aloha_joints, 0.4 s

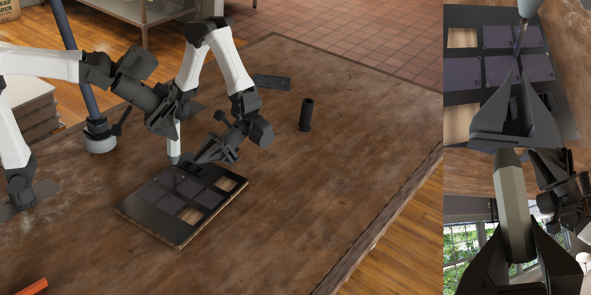R joints 47 -6 104 30 89 0, 339 -1 208, 53 58 -62, -73 68 1, 34. L joints 10 21 117 42 30 90, 351 77 89, -15 -85 -50, -98 17 0, 12. Camera 1034 -653 883, -51 62 -60, 75 66 4
[0.172, 0.371, 2.035, 0.735, 0.522, 1.567, 0.16, 0.815, -0.104, 1.813, 0.525, 1.559, 0.000, 0.45]

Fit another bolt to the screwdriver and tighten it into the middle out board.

[0.172, 0.370, 2.035, 0.735, 0.522, 1.567, 0.16, 0.815, -0.104, 1.813, 0.525, 1.559, 0.000, 0.32]
